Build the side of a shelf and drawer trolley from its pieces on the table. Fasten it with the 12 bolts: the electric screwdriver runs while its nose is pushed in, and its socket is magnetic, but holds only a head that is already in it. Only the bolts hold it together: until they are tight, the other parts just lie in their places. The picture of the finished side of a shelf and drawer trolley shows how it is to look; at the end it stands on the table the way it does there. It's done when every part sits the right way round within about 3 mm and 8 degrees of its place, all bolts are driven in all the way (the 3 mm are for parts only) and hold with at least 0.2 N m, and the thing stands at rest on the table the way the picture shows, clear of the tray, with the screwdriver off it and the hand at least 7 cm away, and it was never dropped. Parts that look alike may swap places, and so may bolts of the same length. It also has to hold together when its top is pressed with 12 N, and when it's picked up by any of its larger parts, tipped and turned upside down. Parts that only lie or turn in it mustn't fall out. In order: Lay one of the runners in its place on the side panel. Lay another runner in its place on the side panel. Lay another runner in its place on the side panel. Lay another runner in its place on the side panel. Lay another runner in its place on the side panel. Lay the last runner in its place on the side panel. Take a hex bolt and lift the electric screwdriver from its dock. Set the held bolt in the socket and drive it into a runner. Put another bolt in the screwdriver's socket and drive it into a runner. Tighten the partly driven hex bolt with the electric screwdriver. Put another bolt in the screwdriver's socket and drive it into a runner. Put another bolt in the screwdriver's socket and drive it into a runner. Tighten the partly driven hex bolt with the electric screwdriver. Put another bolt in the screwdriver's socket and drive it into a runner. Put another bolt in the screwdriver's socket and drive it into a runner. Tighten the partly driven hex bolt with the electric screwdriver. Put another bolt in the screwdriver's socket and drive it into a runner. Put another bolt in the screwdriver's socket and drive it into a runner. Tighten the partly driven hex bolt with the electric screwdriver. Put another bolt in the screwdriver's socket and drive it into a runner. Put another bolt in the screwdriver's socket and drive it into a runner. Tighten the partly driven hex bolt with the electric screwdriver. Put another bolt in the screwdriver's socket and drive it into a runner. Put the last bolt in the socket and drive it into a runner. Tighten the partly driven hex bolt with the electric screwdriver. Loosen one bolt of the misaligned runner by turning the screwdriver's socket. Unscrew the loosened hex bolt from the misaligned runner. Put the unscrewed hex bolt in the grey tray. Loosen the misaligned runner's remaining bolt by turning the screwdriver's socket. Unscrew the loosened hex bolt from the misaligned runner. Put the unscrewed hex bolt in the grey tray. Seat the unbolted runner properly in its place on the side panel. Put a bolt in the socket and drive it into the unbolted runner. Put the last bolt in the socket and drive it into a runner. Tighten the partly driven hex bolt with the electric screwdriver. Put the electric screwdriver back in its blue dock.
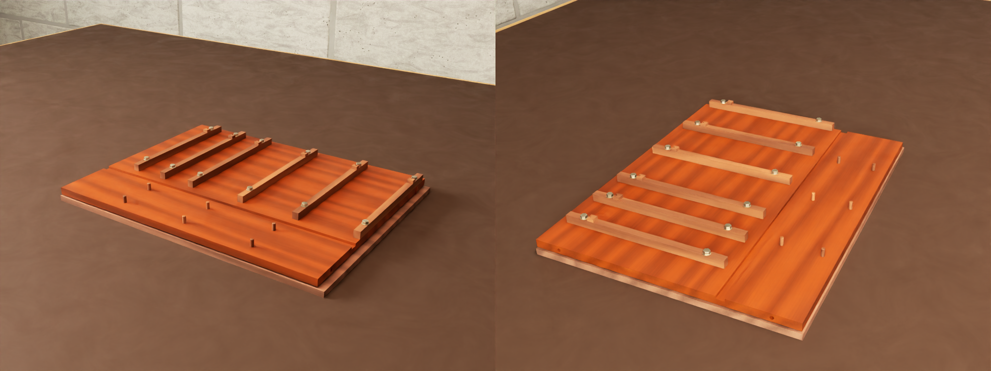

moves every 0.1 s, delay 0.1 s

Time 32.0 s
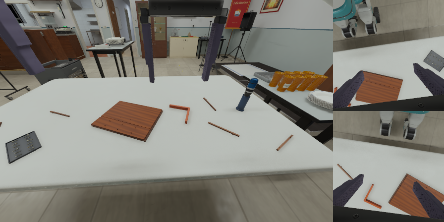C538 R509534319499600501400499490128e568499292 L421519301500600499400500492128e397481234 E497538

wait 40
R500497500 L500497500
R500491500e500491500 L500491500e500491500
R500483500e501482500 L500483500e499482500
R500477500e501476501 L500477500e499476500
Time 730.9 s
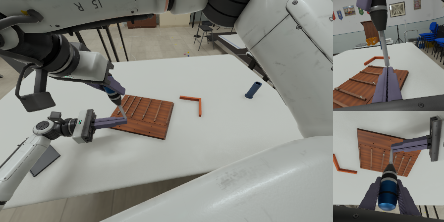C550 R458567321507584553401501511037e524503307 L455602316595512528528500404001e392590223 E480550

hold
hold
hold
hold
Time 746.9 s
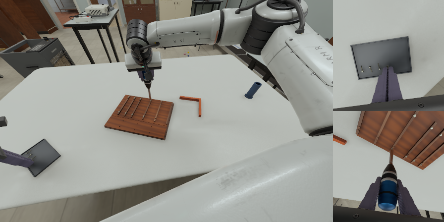C550 R475588371490584553402501480037e553521323 L362621276500600501586500448001e371555203 E480550

hold
hold
hold
hold
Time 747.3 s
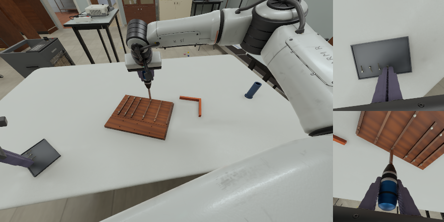C550 R475588371490584553402501480037e553521323 L362621276500600501586500448001e371555203 E480550

hold
hold
hold
hold
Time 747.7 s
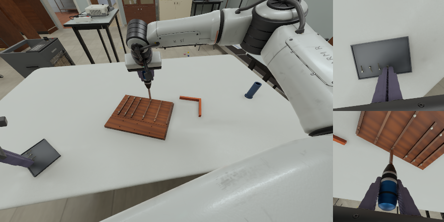C550 R475588371490584553402501480037e553521323 L362621276500600501586500448001e371555203 E480550

hold
hold
hold
hold
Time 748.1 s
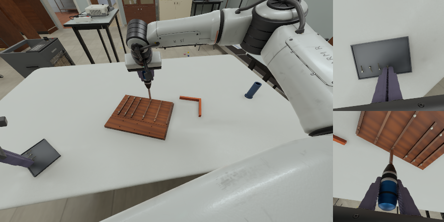C550 R475588371490584553402501480037e553521323 L362621276500600501586500448001e371555203 E480550

hold
hold
hold
hold
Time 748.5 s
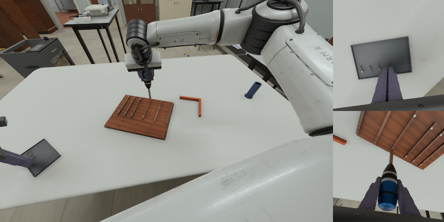C550 R475588371490584553402501480037e553521323 L362621276500600501586500448001e371555202 E480550

hold
hold
hold
hold
